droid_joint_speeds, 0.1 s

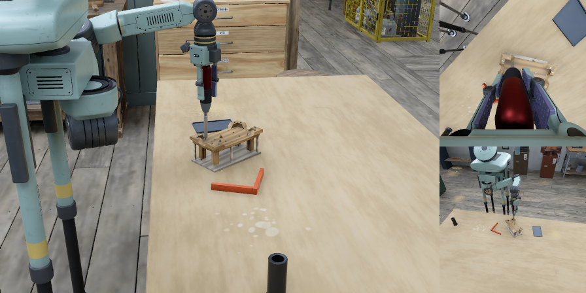R joints -109 109 76 102 68 99 -140, 501 377 225, 0 -1 -100, 61 79 0, 35. Torso joints 618. Base. Camera 477 -1224 760, 4 91 -41, 100 -4 0

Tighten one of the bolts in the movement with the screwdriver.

[0.03, -0.01, 0.03, -0.01, 0.02, -0.02, 0.00, 1.00, 0.000, 0.000, 0.000, 0.00]
